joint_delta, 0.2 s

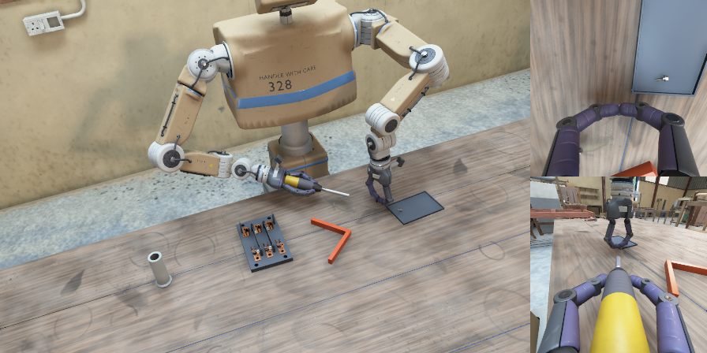R joints 33 42 -116 113 42 -5 118, 257 -38 59, 49 83 -25, 86 -51 1, 26, tips 0 -22 146, 0 21 146. L joints 89 11 -119 92 -61 -3 1, 365 144 17, 0 0 -100, 98 18 0, 0, tips 0 8 129, 0 -7 129. Torso joints 495. Base. Camera 1372 -416 1025, -78 16 -61, 29 95 -12

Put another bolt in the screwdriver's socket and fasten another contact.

R497496500489501505504485t500523491i500468484 L510451463508535507307501t500497499i500503498 T505
